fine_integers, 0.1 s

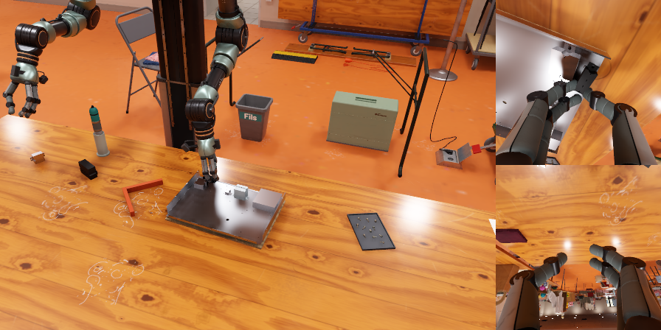R 419 -300 252, 57 0 -82, 0 100 0, 33, tips 0 -26 145, 12 25 147, -12 25 147. L 266 282 39, 9 19 -98, -97 -22 -13, 2, tips 0 14 145, 12 -8 147, -12 -2 145. Base. Camera 1241 726 827, -78 -26 -57, -32 95 2
41946,-30038,25194,56,25408,27,3300,0,-2553,14530,1152,2463,14681,-1152,2452,14691,26612,28200,3892,-22999,18196,706,174,0,1406,14532,1151,-778,14694,-1152,-178,14481,0,0,0

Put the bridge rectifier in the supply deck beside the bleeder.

41957,-30042,25189,54,25414,27,3283,0,-2562,14527,1151,2452,14686,-1152,2441,14697,26618,28183,3881,-22994,18200,708,0,0,973,14412,1152,50,14366,-1152,-221,14482,-4,24,0
